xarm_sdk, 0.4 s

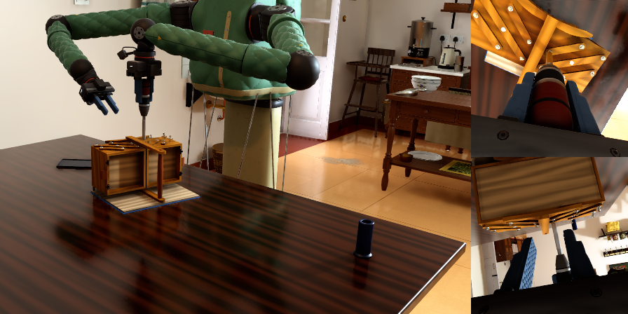R 673 -46 237, 8 83 -56, -99 10 0, 33. L 693 142 309, 0 0 -100, -100 0 0, 35. Camera 1955 1449 631, -78 -57 -27, -60 80 5
right.set_servo_cartesian([673.3, -45.6, 237.4, -179.9, 56.2, -95.8])
right.set_gripper_position(258)
left.set_servo_cartesian([692.9, 141.6, 308.6, -179.7, -0.1, -90.0])
left.set_gripper_position(273)

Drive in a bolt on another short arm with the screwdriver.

right.set_servo_cartesian([673.1, -45.4, 237.6, -179.9, 56.1, -95.8])
left.set_servo_cartesian([692.4, 140.8, 305.7, -179.9, -0.2, -90.0])
left.set_gripper_position(196)
